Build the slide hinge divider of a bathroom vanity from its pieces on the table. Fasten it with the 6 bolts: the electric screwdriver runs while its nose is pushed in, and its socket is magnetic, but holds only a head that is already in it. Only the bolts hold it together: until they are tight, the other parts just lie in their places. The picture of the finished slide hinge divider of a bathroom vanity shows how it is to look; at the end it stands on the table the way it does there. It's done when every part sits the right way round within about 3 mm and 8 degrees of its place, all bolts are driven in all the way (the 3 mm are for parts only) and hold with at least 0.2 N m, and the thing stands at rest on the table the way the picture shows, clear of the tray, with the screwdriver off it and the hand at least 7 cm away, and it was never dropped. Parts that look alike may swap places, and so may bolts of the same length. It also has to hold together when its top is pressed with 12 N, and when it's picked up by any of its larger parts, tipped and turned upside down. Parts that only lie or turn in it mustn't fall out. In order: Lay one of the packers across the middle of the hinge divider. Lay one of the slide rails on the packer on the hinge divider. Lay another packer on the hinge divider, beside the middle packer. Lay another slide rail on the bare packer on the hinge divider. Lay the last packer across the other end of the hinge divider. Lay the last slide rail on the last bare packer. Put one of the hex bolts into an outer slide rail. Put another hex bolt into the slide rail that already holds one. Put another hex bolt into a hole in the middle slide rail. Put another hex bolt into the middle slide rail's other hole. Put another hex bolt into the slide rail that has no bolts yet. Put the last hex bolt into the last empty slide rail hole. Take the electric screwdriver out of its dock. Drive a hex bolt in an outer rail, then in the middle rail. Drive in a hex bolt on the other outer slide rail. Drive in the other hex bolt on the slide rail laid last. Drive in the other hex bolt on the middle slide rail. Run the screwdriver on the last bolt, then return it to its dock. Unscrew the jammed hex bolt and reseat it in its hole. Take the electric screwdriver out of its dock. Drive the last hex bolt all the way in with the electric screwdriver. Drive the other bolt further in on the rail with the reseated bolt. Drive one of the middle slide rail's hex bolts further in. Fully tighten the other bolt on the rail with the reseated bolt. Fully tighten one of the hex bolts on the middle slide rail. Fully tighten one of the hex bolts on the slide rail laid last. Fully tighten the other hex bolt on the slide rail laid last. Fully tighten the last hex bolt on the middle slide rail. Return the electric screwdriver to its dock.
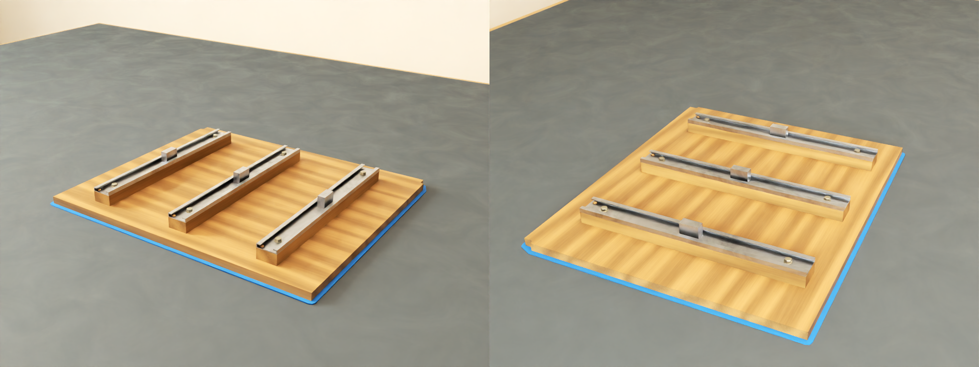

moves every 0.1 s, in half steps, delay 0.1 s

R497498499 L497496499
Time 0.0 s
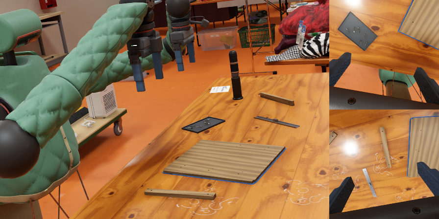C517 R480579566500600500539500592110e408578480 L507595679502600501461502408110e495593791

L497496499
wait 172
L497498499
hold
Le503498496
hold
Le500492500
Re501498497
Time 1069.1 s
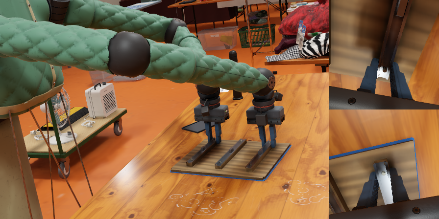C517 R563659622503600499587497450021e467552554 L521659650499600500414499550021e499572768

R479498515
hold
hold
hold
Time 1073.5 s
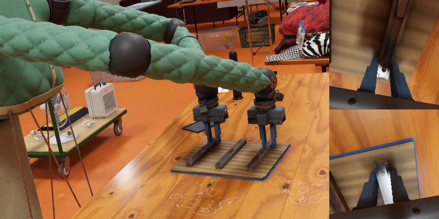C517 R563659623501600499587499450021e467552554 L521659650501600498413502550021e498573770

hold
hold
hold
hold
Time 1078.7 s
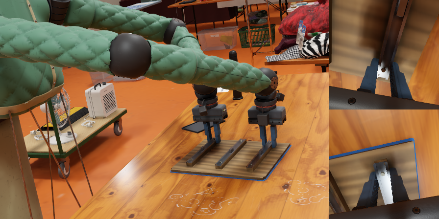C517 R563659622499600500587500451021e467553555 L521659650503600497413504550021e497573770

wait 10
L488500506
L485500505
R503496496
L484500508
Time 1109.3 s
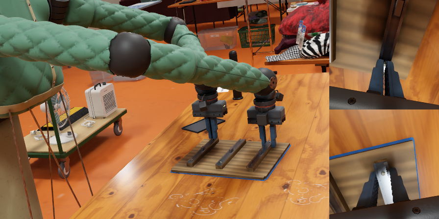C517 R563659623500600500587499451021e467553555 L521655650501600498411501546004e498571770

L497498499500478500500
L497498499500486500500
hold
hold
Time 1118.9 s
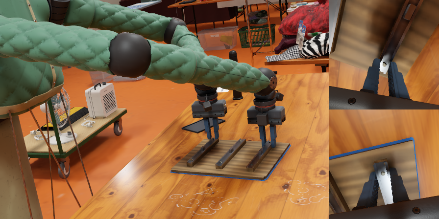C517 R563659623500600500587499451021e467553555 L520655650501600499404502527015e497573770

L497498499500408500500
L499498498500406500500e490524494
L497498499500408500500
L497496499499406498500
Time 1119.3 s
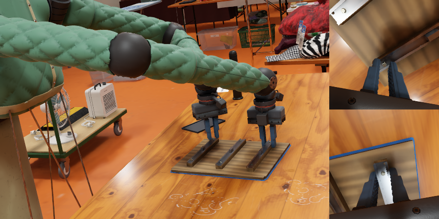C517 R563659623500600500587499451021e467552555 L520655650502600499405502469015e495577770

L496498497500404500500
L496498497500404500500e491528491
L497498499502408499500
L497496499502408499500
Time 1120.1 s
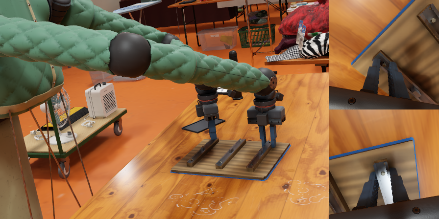C517 R563659623500600500587499451021e467553555 L520655648501600502515502401015e489588770

L497496499
L497496499499502498484
hold
hold
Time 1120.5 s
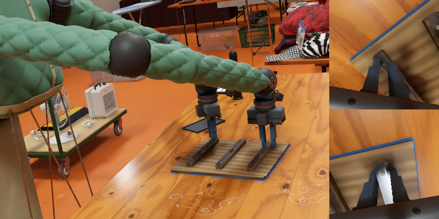C517 R563659623500600500587500451021e467553555 L520655648502600502517502402015e488588770

hold
hold
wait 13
L497498499502510499500
L497498499502528499500e512490492
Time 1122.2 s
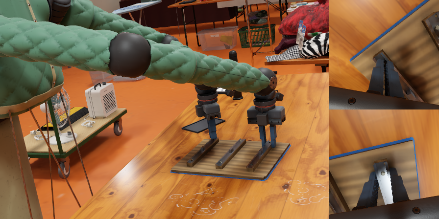C517 R563659623500600500587499451021e467553555 L520655648502600502517501401004e488588771

L497498499500542500500
L497498499500546500500
L497498499500546500500
L497498499500548500500
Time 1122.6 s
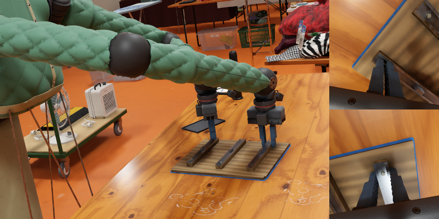C517 R563659623500600500587499451021e467553555 L520655649502600501491502400004e490586771

L497498499500548500500
L497498499502546499500
L497498499502546499500
L497498499500546500500e512486492
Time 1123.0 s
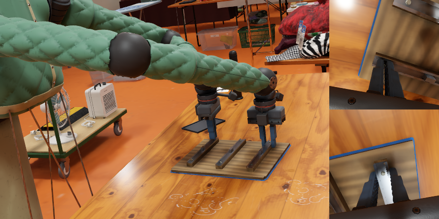C517 R563659623500600500587499451021e467553555 L520655649503600501457502410004e492583771

L497498499501546502500
L497496499501546502500
L497496499500546500500
L497496499500548500500
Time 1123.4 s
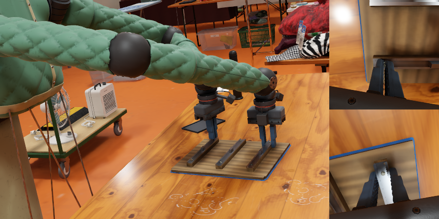C517 R563659623500600500587500451021e467552555 L520655649502600500429502430004e493580770

L497496499500546500500
L497496499500546500500
L497496499500546500500
L497496499500546500500
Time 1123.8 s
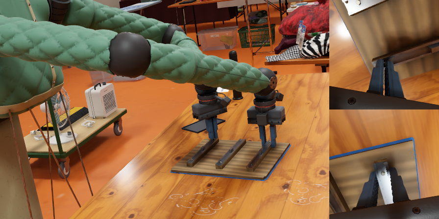C517 R563659623500600500587499451021e467552555 L520655649502600499409502459004e495578771

L497496499500546500500e512486492
L497496499502546499500
L498496501502546499500
L498496501500546500500
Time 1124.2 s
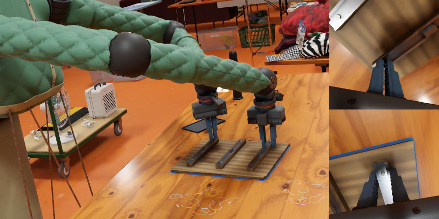C517 R563659623500600500587499451021e467552555 L520655650502600499400502492004e496575770

L498496501500546500500
L497496499500546500500
L497496499500546500500
L497496499499546498500
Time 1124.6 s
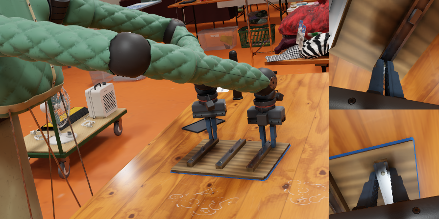C517 R563659623500600500587500451021e467552555 L520655650501600498405501531004e498572770

L497496499499546498500
L498496501502546499500
L498496501502548499500e512488489
L498496501500546500500
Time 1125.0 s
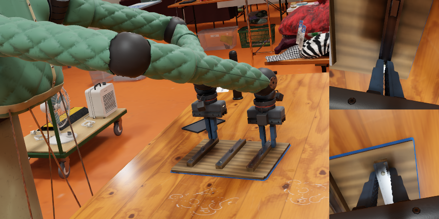C517 R563659623500600500587499451021e467552555 L521655650501600498419502558004e498570770

L498496501500536500500
hold
hold
L500498500502500499500
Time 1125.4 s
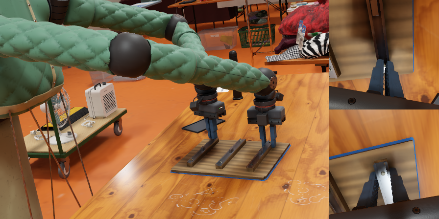C517 R563659623500600500587500451021e467553555 L521655650500600498436502577004e499568770

hold
hold
hold
hold
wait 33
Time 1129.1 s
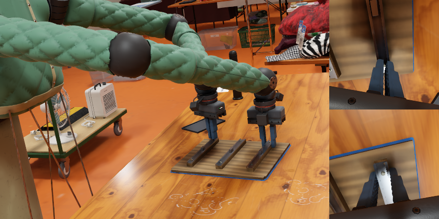C517 R563659623500600500587499451021e467553555 L521655650500600498436501577004e499568770

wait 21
L498496501499498498514
L498496501499498498510
L497498499502500499500
hold
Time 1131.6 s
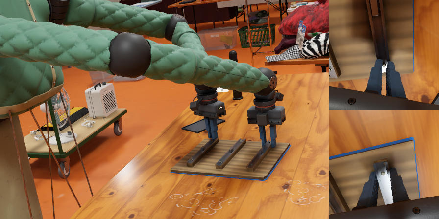C517 R563659623500600500587500451021e467553555 L521655650500600498436502577014e499568770

L499496498
hold
hold
L497498499500474500500
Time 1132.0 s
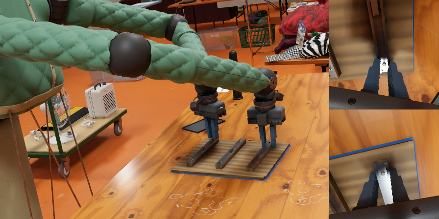C517 R563659623500600500587500451021e467553555 L521655650500600498436501577014e499568770

L497498499500438500500
L497498499500414500500
L497498499500406500500e492524493
L497498499500406500500
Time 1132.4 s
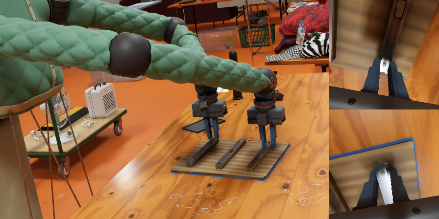C517 R563659623500600500587499451021e467552555 L521655650501600498405501531014e497572770

L496496497500406500500
L496498497502404499500
L497498499502406499500e492524493
L497498499500406500500
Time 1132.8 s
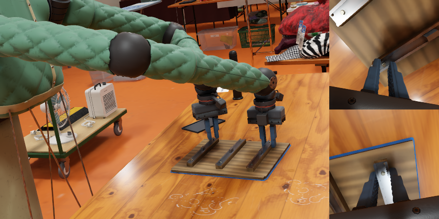C517 R563659623500600500587499451021e467552555 L520655649502600500404502471014e495576770

L497498499500406500500
L497496499500406500500
L497496499500406500500e490528494
L497498499500408500500
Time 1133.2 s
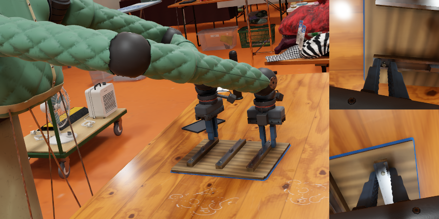C517 R563659623500600500587499451021e467552555 L520655649502600501445502416014e493581770

L497498499500406500500
L497496499500406500500
L497496499502404499500e488528490
L497496499502406499500
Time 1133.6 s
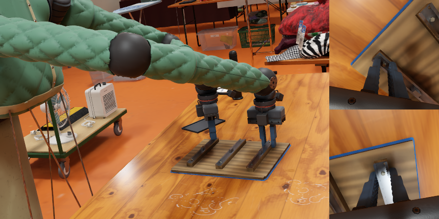C517 R563659623500600500587499451021e467553555 L520655648501600502512502401014e489587770

L499496498500406500500
L497498499500428500500
hold
hold
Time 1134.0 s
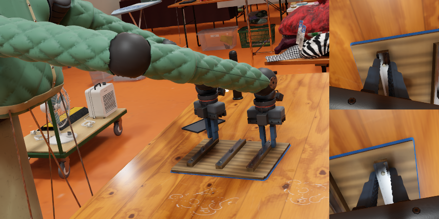C517 R563659623500600500587499451021e467553555 L520655648500600502564502423014e486593770

L497496499500500500485
hold
hold
hold
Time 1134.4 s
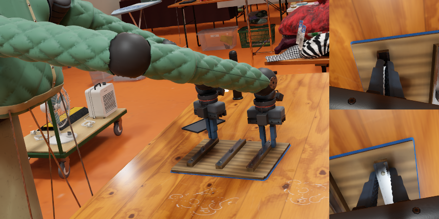C517 R563659623500600500587499451021e467553555 L520655648500600502564502423004e486593770

hold
hold
hold
hold
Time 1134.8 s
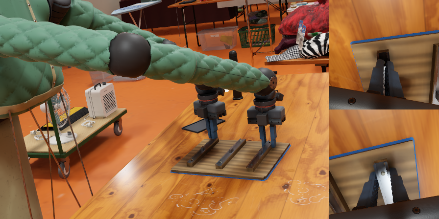C517 R563659623500600500587500451021e467553555 L520655648500600502564502423004e486593770

hold
hold
hold
hold
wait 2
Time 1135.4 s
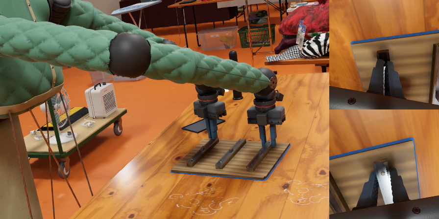C517 R563659623500600500587499451021e467553555 L520655648500600502564502423004e486593770

hold
hold
hold
hold
L497498499499518498500
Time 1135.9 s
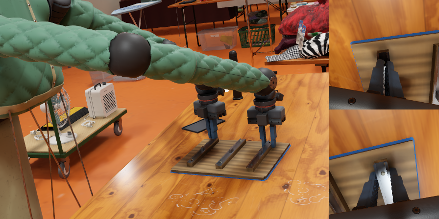C517 R563659623500600500587499451021e467553555 L520655648500600502564502423004e486593770

L497496499499540498500
L497496499500554500500e515480495
L497498499502556499500
L497498499502556499500
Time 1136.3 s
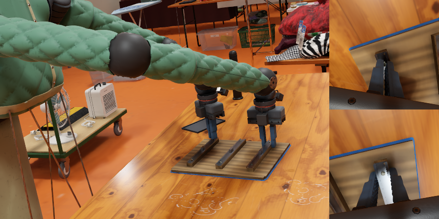C517 R563659623500600500587499451021e467553555 L520655648501600502544501410004e487590770

L497498499500556500500
L498498501500556500500
L497498499500556500500
L497498499500556500500
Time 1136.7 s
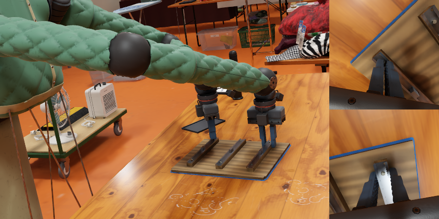C517 R563659623500600500587500451021e467552555 L520655648502600502503502400004e489587770

L497498499500556500500e515484495
L497498499500556500500
L499498498500556500500
L499498498500554500500
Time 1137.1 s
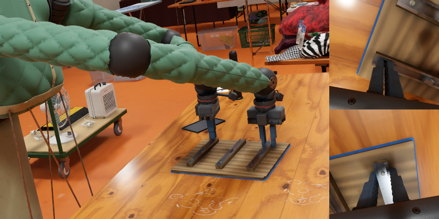C517 R563659623500600500587499451021e467553555 L520655649502600501457502410004e492582771

L499496498499554498500
L499496498499556498500
L499496498499556498500
L499496498500556500500e512484492
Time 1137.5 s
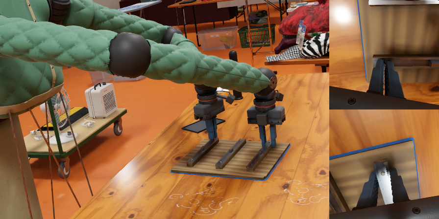C517 R563659623500600500587499451021e467553555 L520655649502600500424501435004e494580771

L499498498500556500500
L499498498499556498500
L499498498499556498500
L496498497500556500500
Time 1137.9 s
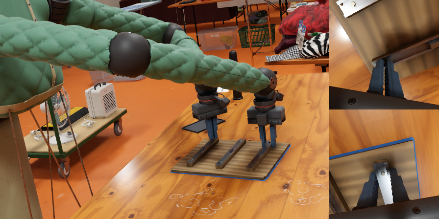C517 R563659623500600500587499451021e467552555 L520655650502600499406501466004e495577770

L496498497500556500500
L498498496497556499500
L498496496497556499500e511486495
L496496497500558500500
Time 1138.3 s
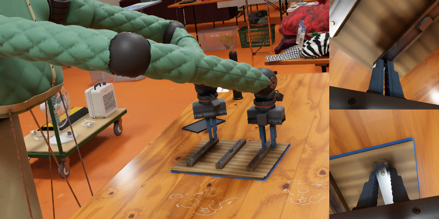C517 R563659623500600500587500451021e467552555 L520655650501600499400501507004e496574770

L498496496500556500500
L498496496498554501500
L496496497497556499500
L497496499497556499500
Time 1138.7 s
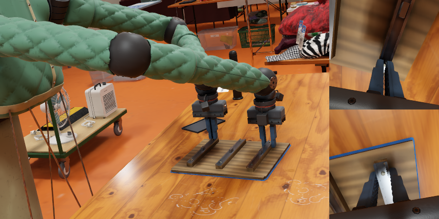C517 R563659623500600500587500451021e467552555 L521655650500600499412501547004e498571770

L497496499500554500500
L497496499500538500500
hold
hold
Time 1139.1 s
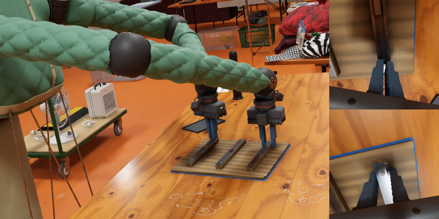C517 R563659623500600500587500451021e467552555 L521655650500600498435501576004e499569770

hold
hold
hold
L497496499500500500515
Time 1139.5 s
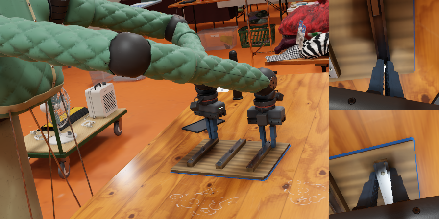C517 R563659623500600500587500451021e467552555 L521655650500600498436501577004e499569770

L497496499500500500510
hold
hold
L497498499
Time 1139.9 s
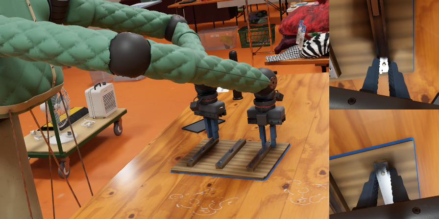C517 R563659623500600500587499451021e467552555 L521655650500600498436501577014e499569770

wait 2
L496498497500472500500e503506492
L496498497500434500500
L497498499501414502500
L496498500501406502500
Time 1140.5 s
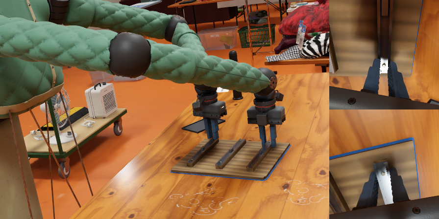C517 R563659623500600500587500451021e467552555 L521655650500600498420502560014e499570770

L497496499502406499500
L497496499502406499500e493522495
L497498499500408500500
L497498499500408500500
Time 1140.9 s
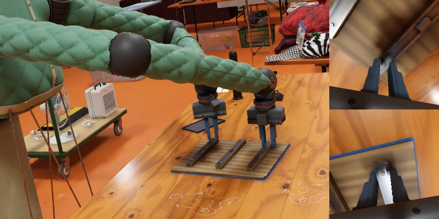C517 R563659623500600500587499451021e467552555 L520655649501600499400501494014e496575770

L497498499500406500500
L497498499500408500500
L497498499500406500500e490524494
L497496499500406500500
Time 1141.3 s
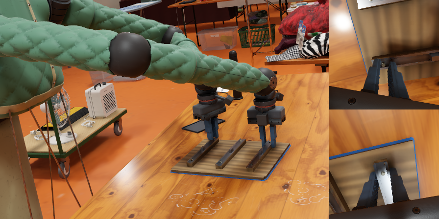C517 R563659623500600500587499451021e467552555 L520655649502600500433501426014e493581771

L497496499500406500500
L496498497502404499500
L497496499502406499500e488528490
L497496499500408500500
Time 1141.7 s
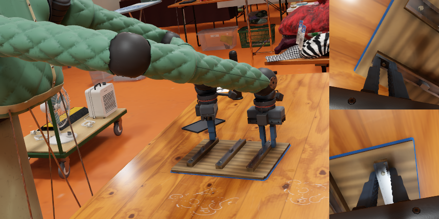C517 R563659623500600500587499451021e467552555 L520655648502600501489501401014e490586770

L497498499500406500500
L497498499500408500500
L498498501500434500500e492520493
L497498499
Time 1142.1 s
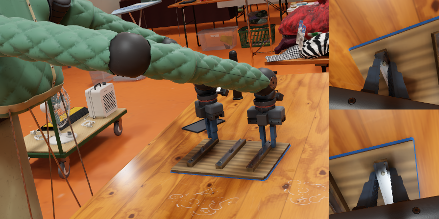C517 R563659623500600500587499451021e467552555 L520655648501600502560501420014e486592770

hold
L497496499500500500500
L497496499500500500485
hold
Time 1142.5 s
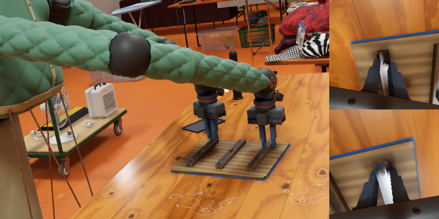C517 R563659623500600500587500451021e467553555 L520655648501600502564501424014e486592770

hold
hold
hold
hold
